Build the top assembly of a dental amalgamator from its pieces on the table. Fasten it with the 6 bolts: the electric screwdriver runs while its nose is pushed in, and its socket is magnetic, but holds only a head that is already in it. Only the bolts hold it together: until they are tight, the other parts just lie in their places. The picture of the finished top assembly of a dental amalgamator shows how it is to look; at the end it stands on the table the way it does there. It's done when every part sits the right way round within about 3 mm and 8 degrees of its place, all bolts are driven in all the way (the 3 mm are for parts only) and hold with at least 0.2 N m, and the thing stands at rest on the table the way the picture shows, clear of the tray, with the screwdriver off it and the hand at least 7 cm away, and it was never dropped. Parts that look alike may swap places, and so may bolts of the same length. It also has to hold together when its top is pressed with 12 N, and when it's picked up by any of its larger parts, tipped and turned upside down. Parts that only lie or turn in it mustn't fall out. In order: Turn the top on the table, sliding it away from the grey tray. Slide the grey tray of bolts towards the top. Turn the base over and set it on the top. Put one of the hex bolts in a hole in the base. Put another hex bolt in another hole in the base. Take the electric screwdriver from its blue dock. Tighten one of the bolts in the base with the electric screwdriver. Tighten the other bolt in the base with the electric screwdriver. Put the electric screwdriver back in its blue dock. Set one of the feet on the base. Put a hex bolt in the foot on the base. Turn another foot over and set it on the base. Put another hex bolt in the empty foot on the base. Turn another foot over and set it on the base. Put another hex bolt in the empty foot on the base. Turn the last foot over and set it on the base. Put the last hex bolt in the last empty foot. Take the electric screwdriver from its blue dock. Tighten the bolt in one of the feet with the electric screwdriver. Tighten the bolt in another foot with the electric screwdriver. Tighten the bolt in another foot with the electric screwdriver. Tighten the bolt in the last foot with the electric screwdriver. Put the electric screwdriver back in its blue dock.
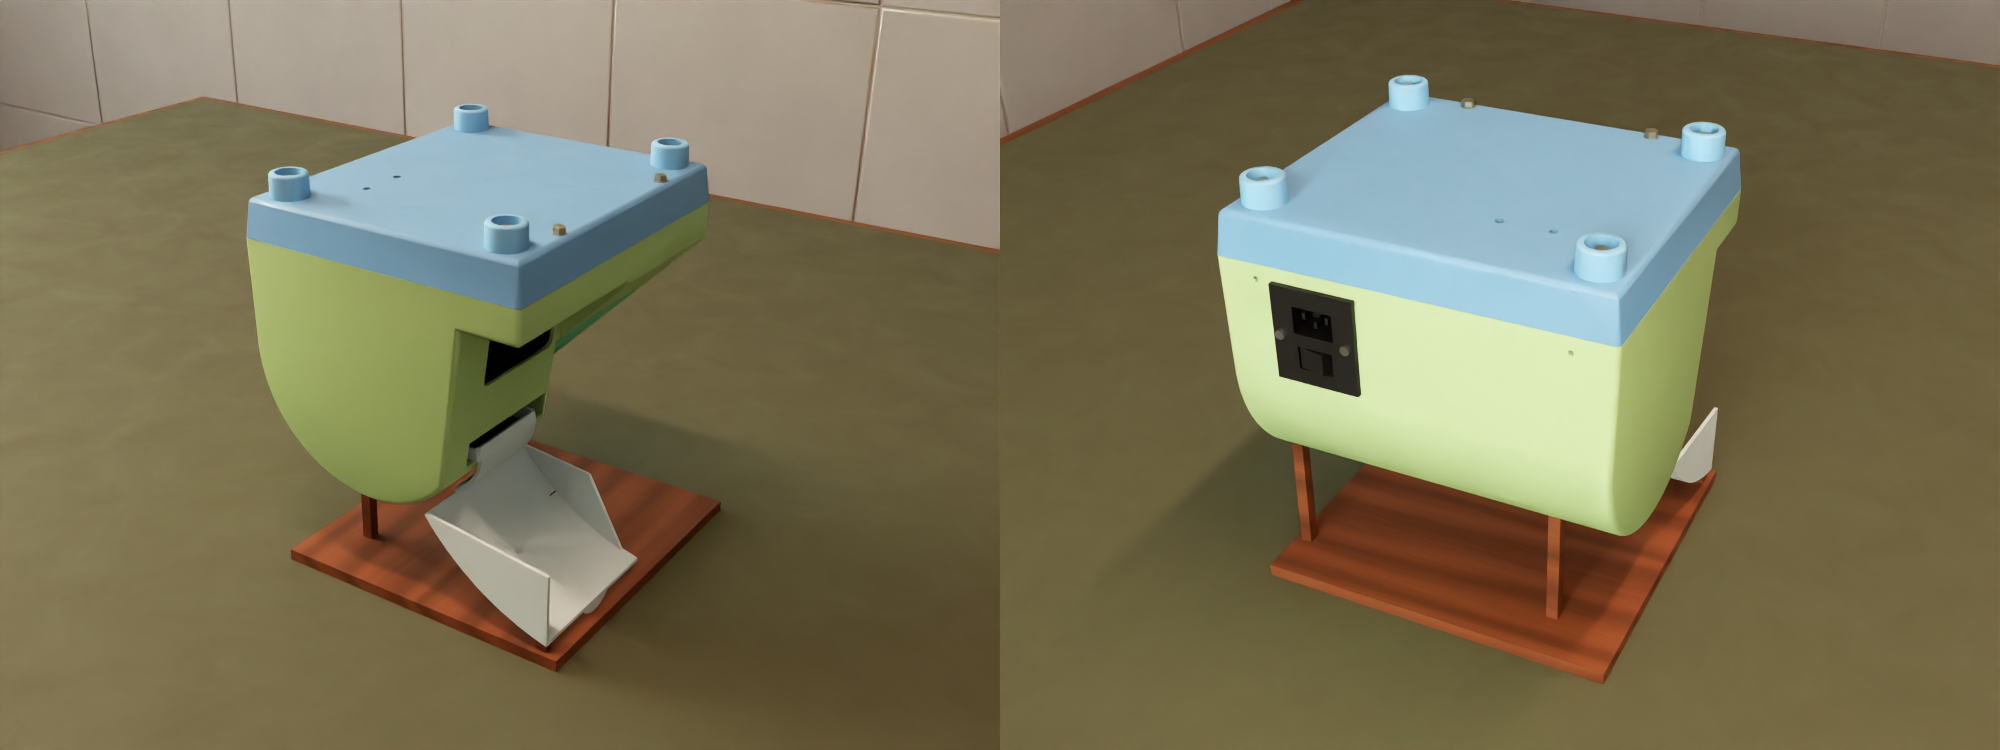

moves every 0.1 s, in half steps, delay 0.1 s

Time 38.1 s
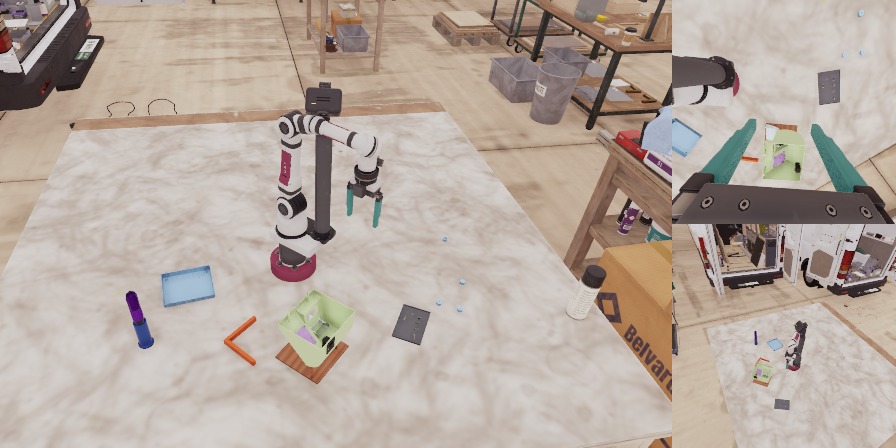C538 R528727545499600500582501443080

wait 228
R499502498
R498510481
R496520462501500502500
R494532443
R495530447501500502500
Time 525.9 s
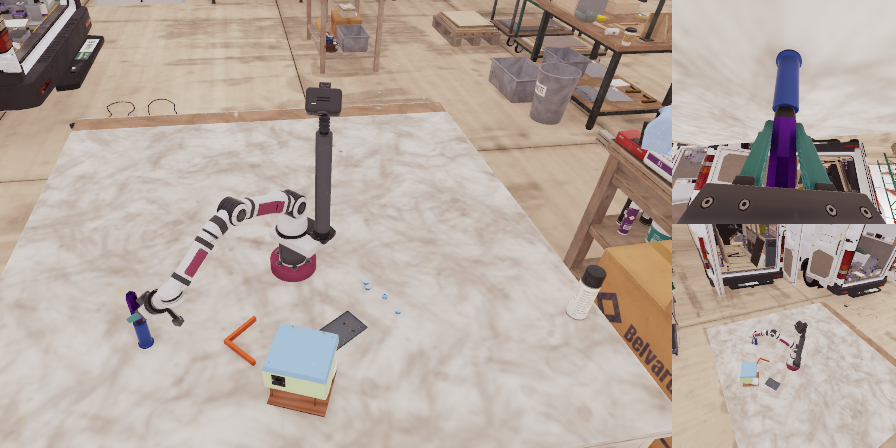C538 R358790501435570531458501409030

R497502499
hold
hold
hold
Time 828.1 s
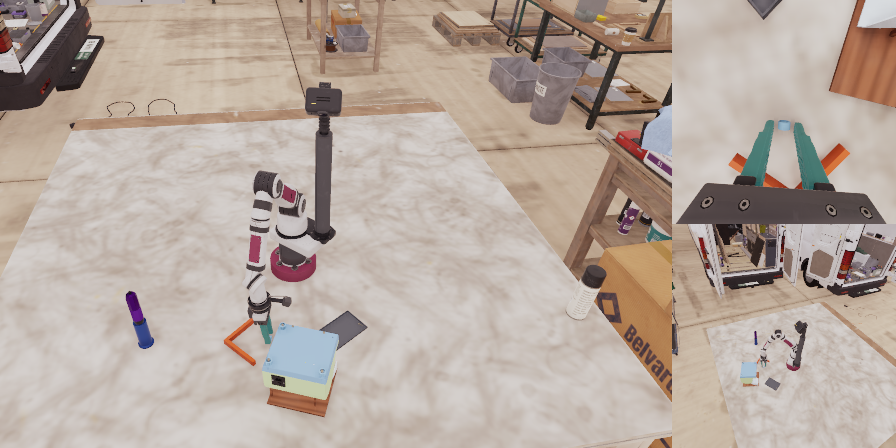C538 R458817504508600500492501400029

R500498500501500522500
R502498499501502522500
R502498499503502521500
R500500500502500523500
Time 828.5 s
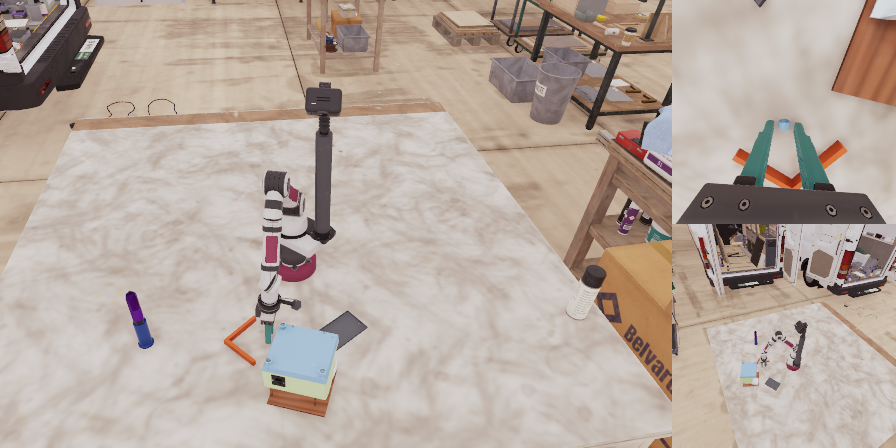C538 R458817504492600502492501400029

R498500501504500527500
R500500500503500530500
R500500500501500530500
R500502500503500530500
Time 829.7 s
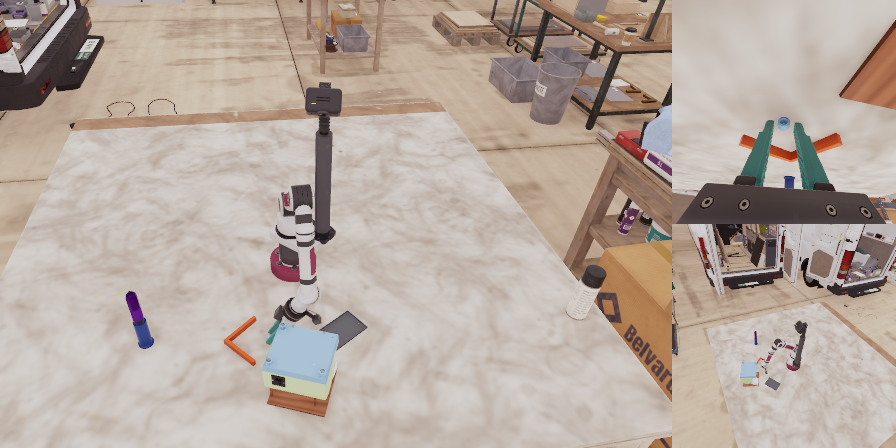C538 R458817504449586505492501400029

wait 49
R503504501
R504510500
R504512500
R503510501
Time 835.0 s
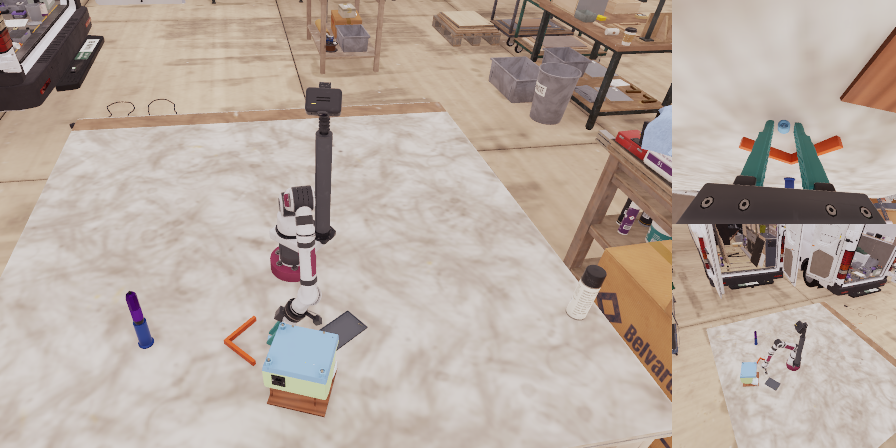C538 R459818504449586505491501400029

hold
hold
R500500500500500500481
hold
hold
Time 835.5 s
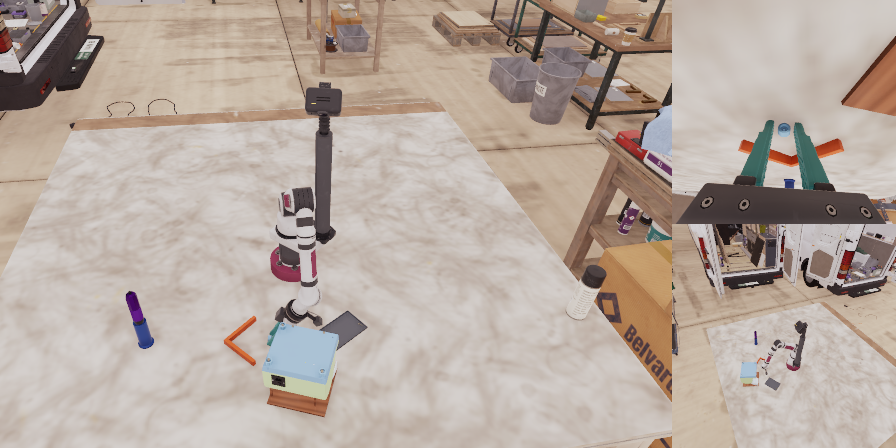C538 R459819505449586505492501400028

hold
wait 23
R502488499
R504468498498502496500
R511456499497506488500
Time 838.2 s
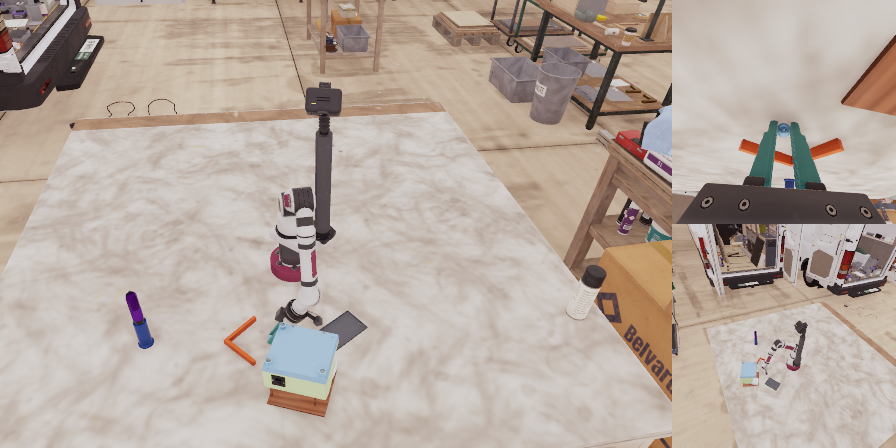C538 R459818504449586505492501400018

R524452500493510479500
R534454498489510472500
R535460495489512467500
R537462490489512467500
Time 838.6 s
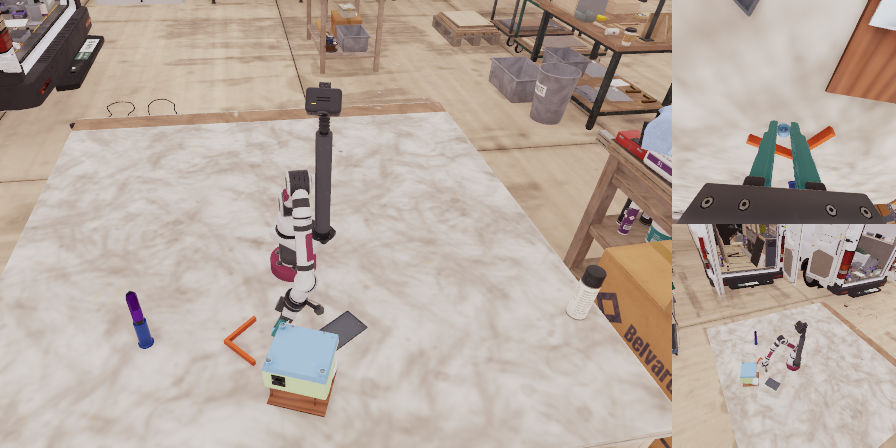C538 R464808504462592502486496401018

R539462484488512468500
R540460482485512467500
R543458478484512465500
R543456478487512466500
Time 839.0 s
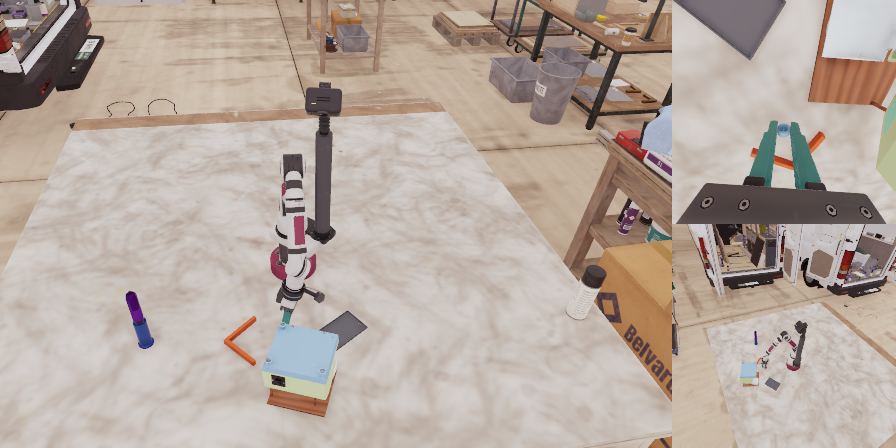C538 R472800501485599495476492403018

R544456480489512466500
R544456480489512466500
R545456477487512466500
R545456477487514466500
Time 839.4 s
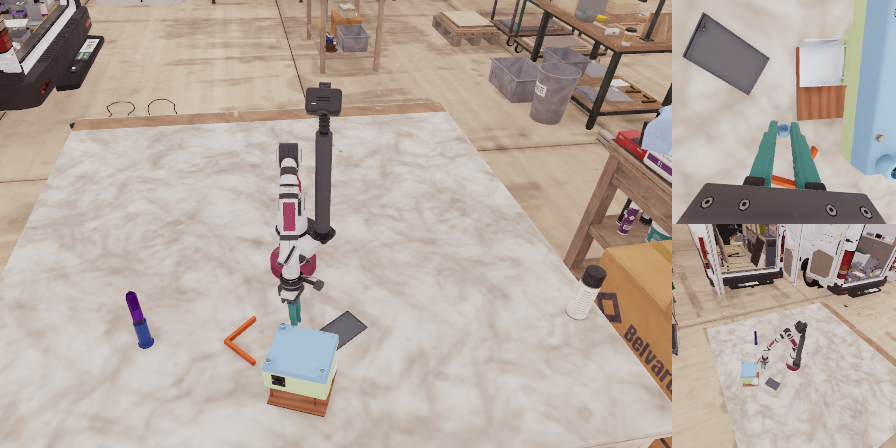C538 R482790497509599486464490407018

R544454476485514467500
R542452476483514468500
R540454477483514468500
R540454477481514469500
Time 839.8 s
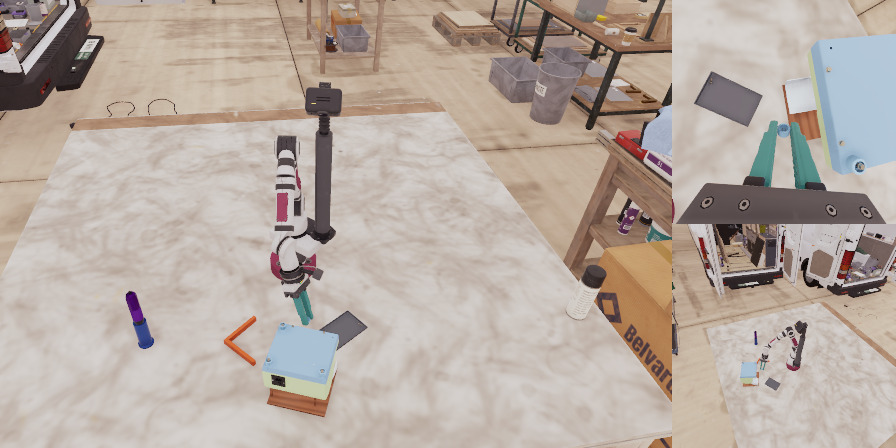C538 R491780492529592473453489413018

R540454477481514469500
R539458475482514471500
R538462472484514470500
R534464464486514469500
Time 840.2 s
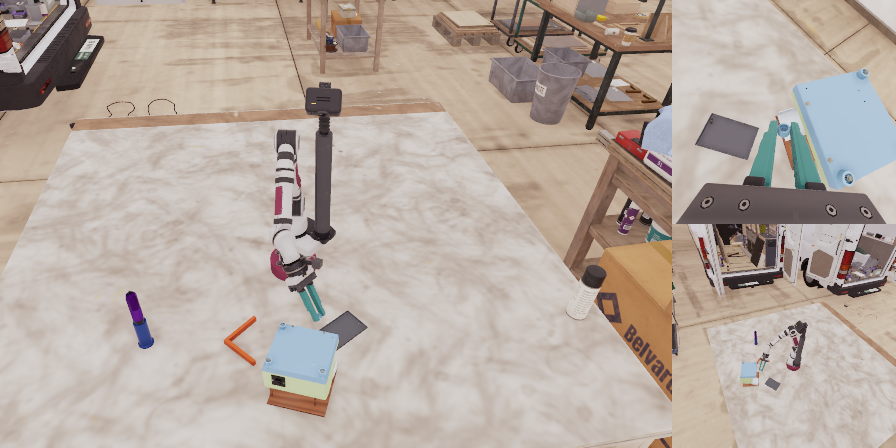C538 R500771486544579458441490420018

R533468456485514467500
R527474454486514469500
R520478451485512472500
R513490457487510477500
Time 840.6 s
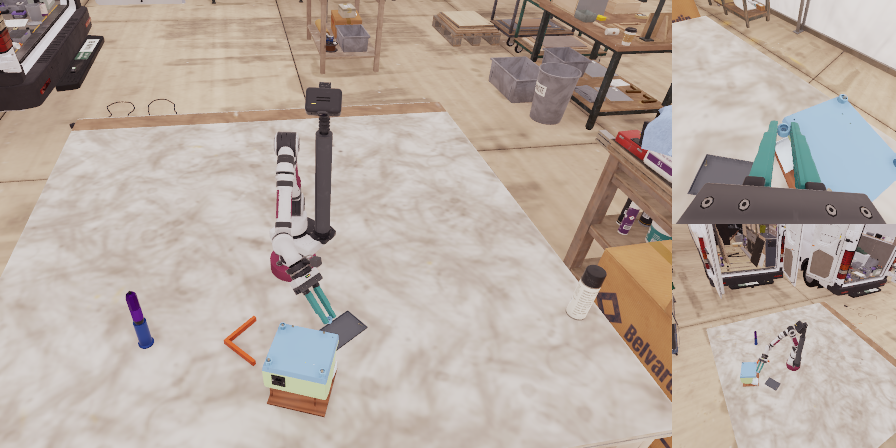C538 R507764478555563445431496427018

R506504464490510483500
R503512477493506490500
R501516488496504495500
R501512497
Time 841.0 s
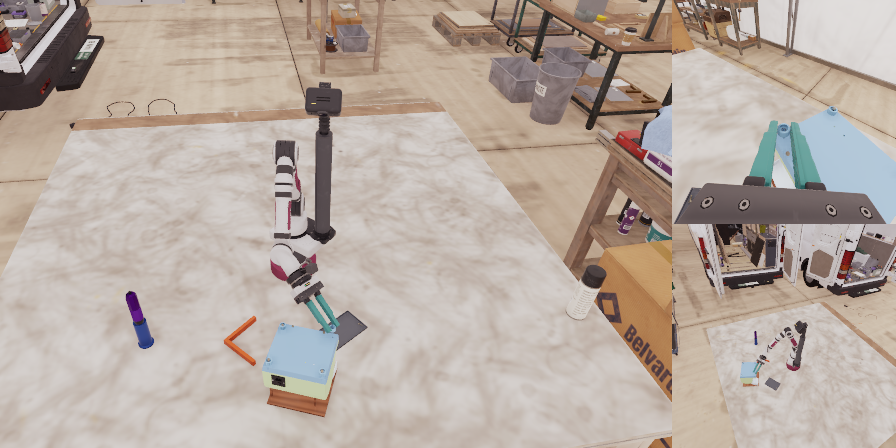C538 R508764470558552438427500432018

hold
hold
R500502500
hold
hold
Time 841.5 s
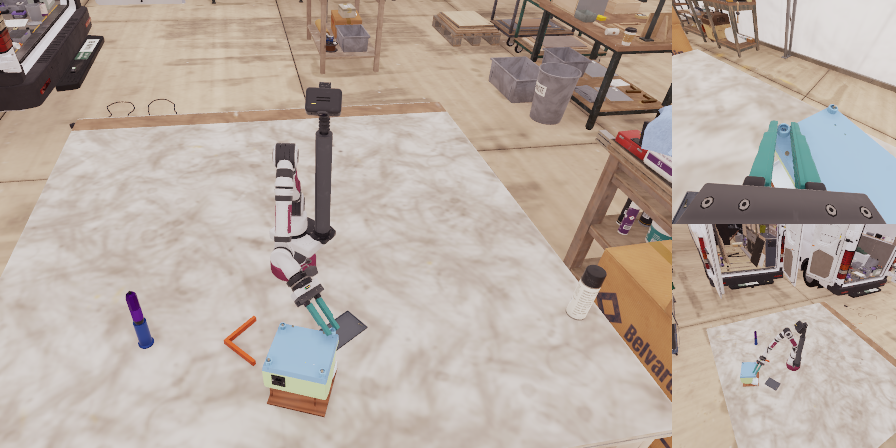C538 R508765470558551437426500433018

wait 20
R500502500
R503510501
R503520501
R502518499
R500510500
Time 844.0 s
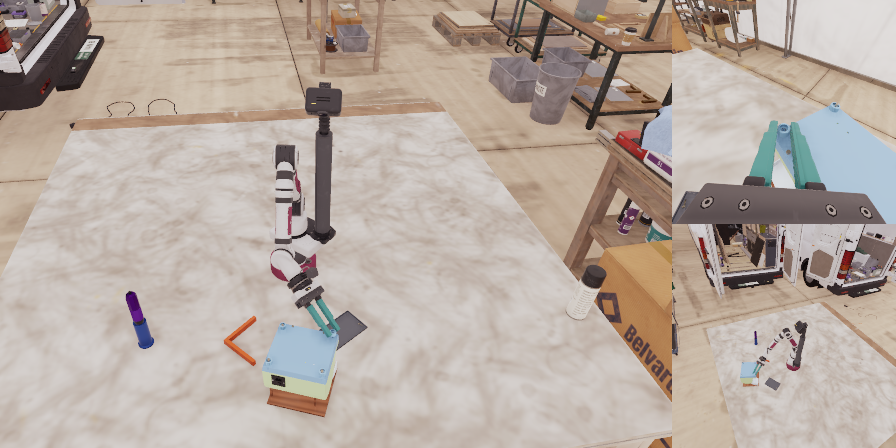C538 R509767470558551437426500433018

R500506500
R498504501
hold
R500500500500500500514
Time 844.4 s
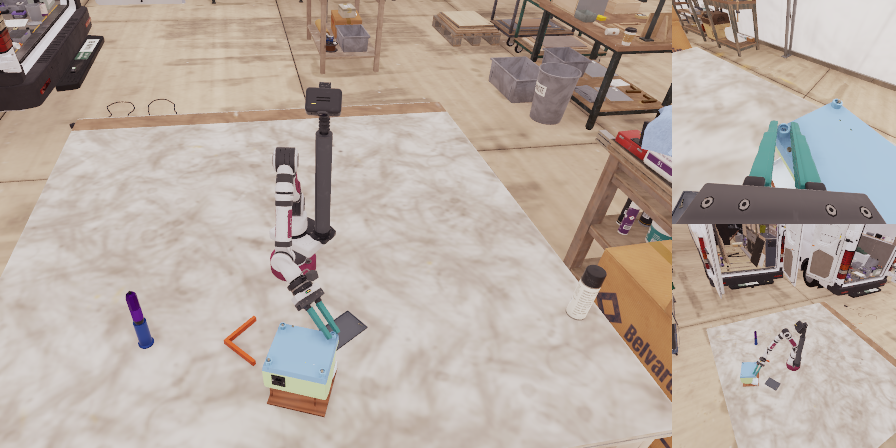C538 R509769470558551437426500433018

R500500500500500500507
hold
hold
hold
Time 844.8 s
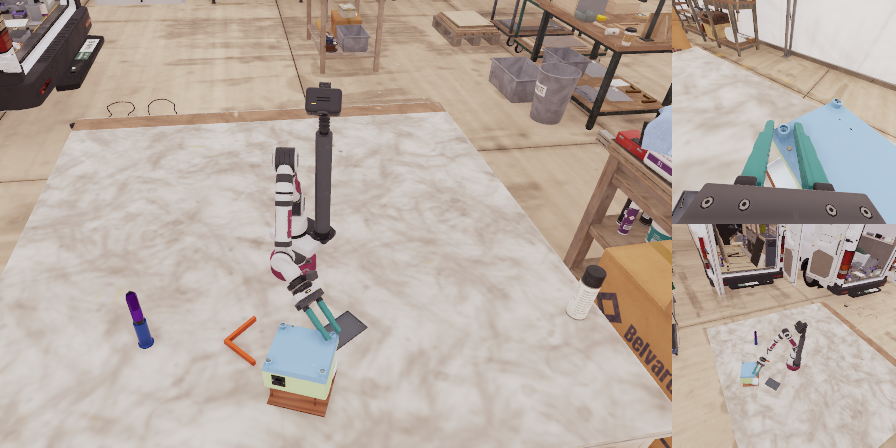C538 R509769470558551437426500433025

hold
hold
hold
hold
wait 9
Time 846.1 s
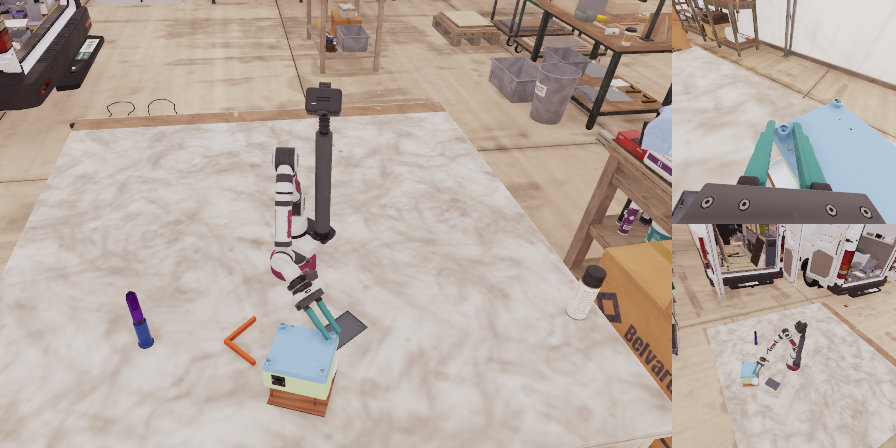C538 R509769470558551437426500433025

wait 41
R500498500
R500482500
R503466501499496503500
R507466506496488506500
R511476510492480510500
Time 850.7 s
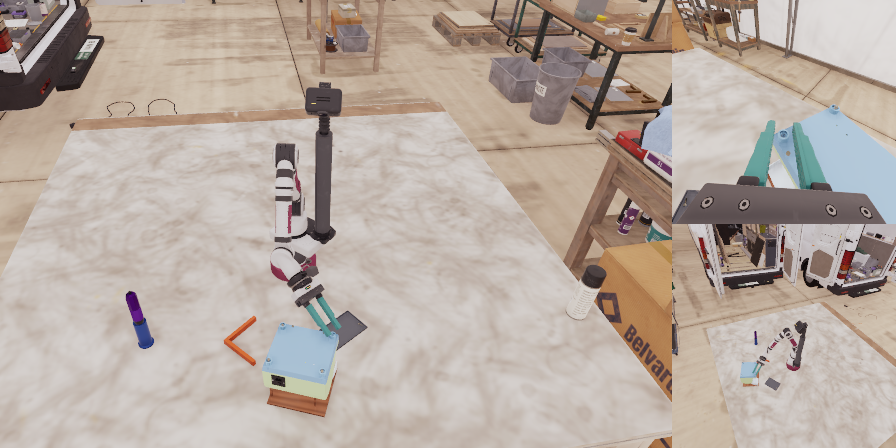C538 R509764470559551438428499431025

R514490516487474515500
R515500519486470517500
R516506521488468517500
R517510523488468517500
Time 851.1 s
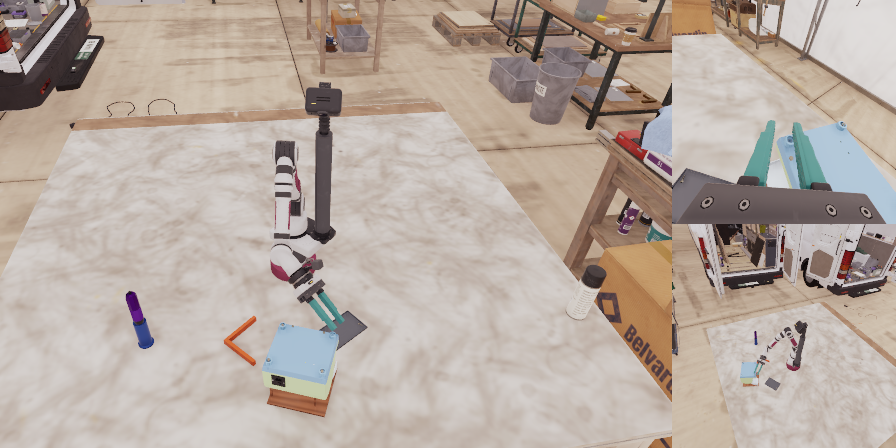C538 R512763474564553445444484419025

R515512524488468517500
R515514524488468517500
R515518524488468517500
R516520526489470514500
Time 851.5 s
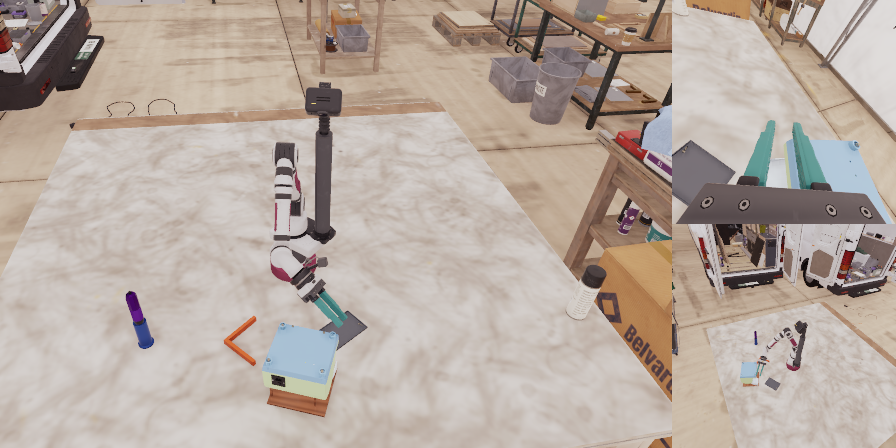C538 R515766479569557456467471410025

R514520526489468514500
R514518526490468516503
R516520526490468516500
R514522526490468516497
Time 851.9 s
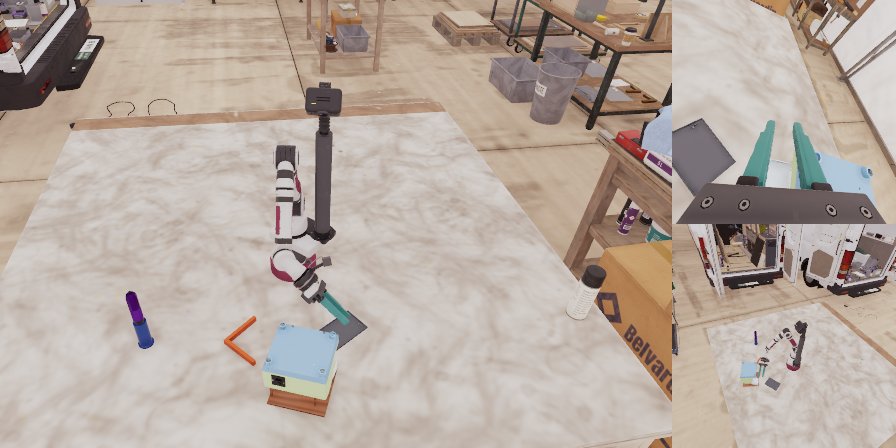C538 R519770485572562467492460409028

R513524525490468516500
R513522525490468516494
R512522525490468516500
R513522527490468516500
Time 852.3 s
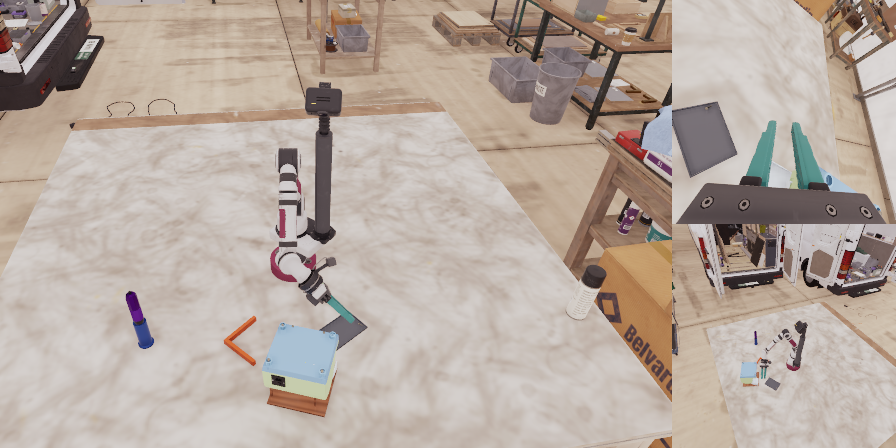C538 R522775490571568479519453414022

R512522525489468514500
R510522526489466514500
R510524526489466514500
R509524524489468514503
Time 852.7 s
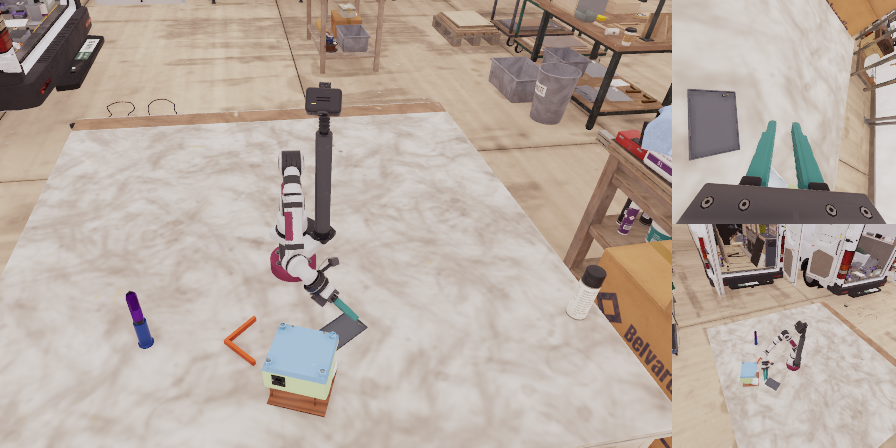C538 R524780496567574490544450426022

R509524524489468514500
R507522525489468514497
R506520523489468514500
R506520522491468513493
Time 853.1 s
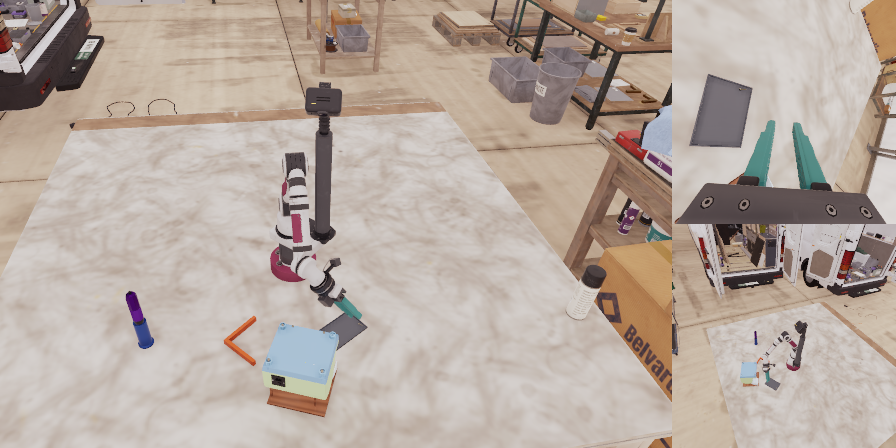C538 R526785501560580498566450444025

R506522522491466513500
R506524523489466514500
R506524523488466512500
R506522522490466511500
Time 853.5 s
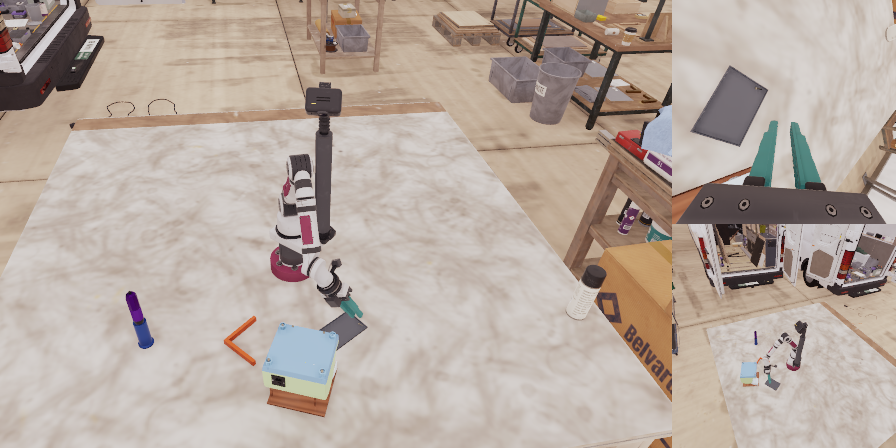C538 R527790506551586506582453467018

R507522519491466513500
R508522518489468514497
R507522519488468512507
R505524520490466511500
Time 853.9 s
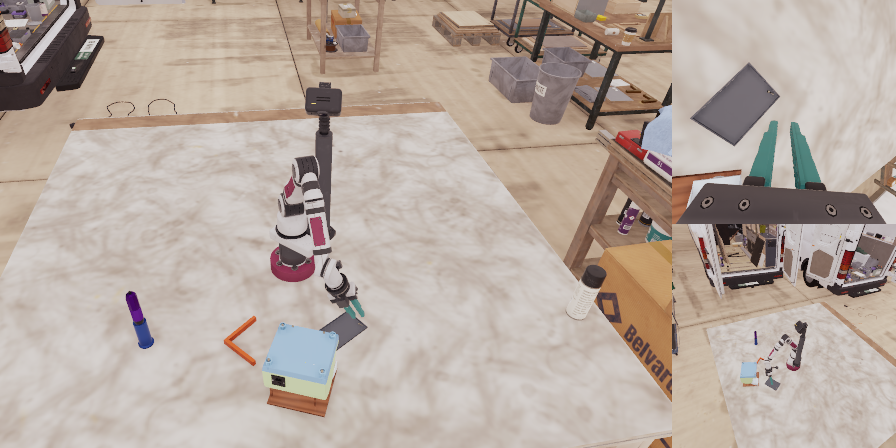C538 R528795510541591510591460492017

R505524520491466513500
R505522520491468513500
R503520521490468511500
R500520520490466511500
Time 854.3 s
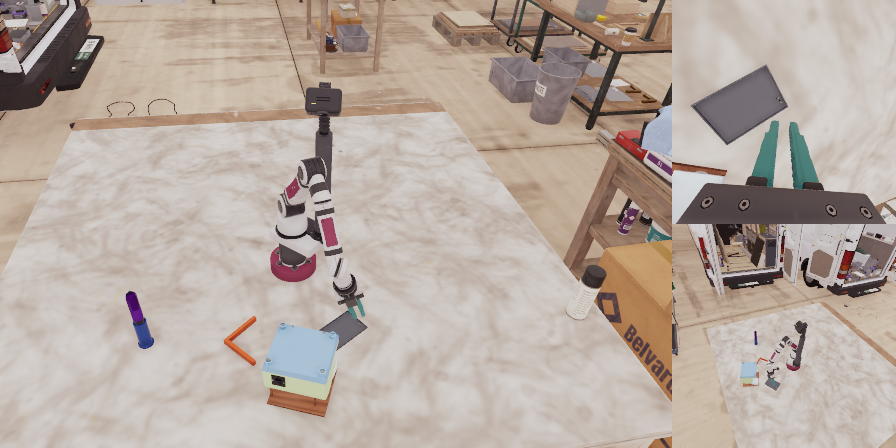C538 R529800515529595512593469518015

R501520517490466511503
R501520517490466511500
R500520515490466511496
R500520513492466510500
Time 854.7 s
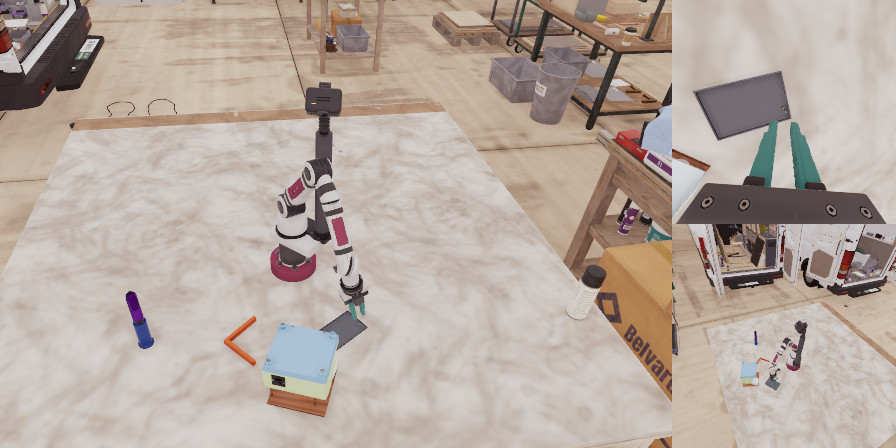C538 R529804519518598511587479544018

R501518513492466510500
R501518513491466509500
R502518510491468509500
R502518510493472508500
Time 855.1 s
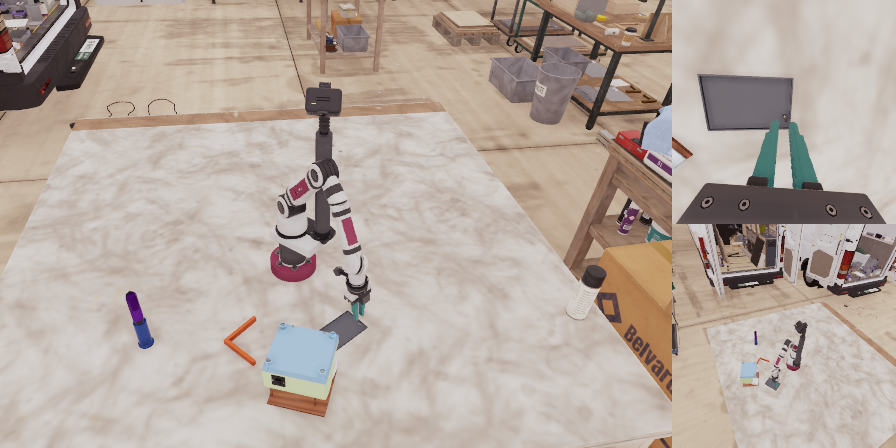C538 R529808521509599508574488566014

R503516507494476505500
R503516505495480504500
R502516504497486503500
R501516502496492502500
